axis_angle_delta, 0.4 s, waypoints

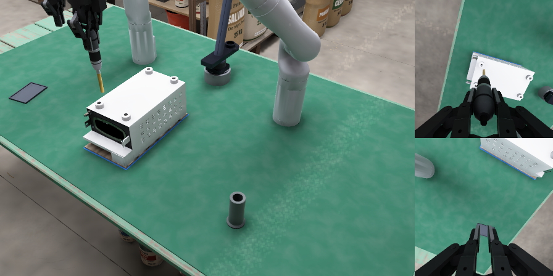R 400 -330 300, 0 0 -100, 87 50 0, 14. L 493 -59 348, -1 0 -100, -94 -34 1, 29. Camera 1078 749 826, -61 -45 -65, -60 80 1

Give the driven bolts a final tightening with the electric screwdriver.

right position: 0.0 0.0 0.0; gripper: 1.5
left position: 1.2 -0.6 -2.7; rotation: -0.42 -0.90 0.14 0.5; gripper: 0.0
